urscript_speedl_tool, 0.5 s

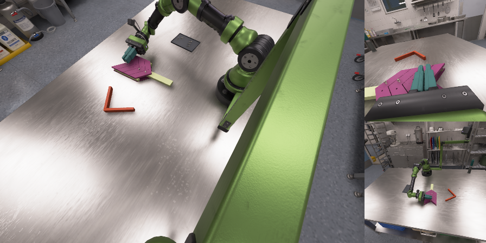R -276 467 539, -48 14 -87, -87 0 49, 6. Camera 1282, 0 92 40, 100 0 0

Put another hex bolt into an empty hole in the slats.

speedl(in_tool([-0.006, 0.001, 0.002, -0.03, 0.00, -0.02]), a=5)
rq_move(244)
